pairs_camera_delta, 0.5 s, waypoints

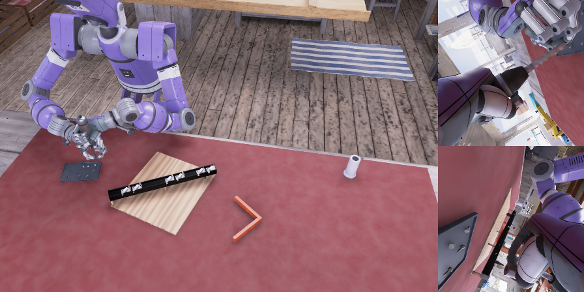R -472 51 1384, 39 80 -46, 92 -28 28, 0, tips 17 39 107, 19 51 108, 7 45 64, -10 42 57. L -500 6 1251, -44 78 -44, 88 26 -41, 0, tips 37 -65 102, 20 -35 72, 5 -34 71, -9 -30 67. Base. Camera 1082, -1 -72 -70

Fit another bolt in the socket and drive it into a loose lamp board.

R: position x=+0 y=-1 z=+0 thumb thumb_x=+1 thumb_y=+4 thumb_z=-3 index index_x=+1 index_y=-5 index_z=-3 middle middle_x=+0 middle_y=+0 middle_z=+0 ring ring_x=+0 ring_y=-1 ring_z=+1 | L: position x=-2 y=-1 z=+1 rotation rx=+0.1 ry=+0.0 rz=-0.1 thumb thumb_x=-3 thumb_y=-6 thumb_z=-4 index index_x=+2 index_y=-8 index_z=-18 middle middle_x=+0 middle_y=-8 middle_z=-15 ring ring_x=-1 ring_y=-12 ring_z=-17 | base forward=+0 left=+0 turn_left=+0.0
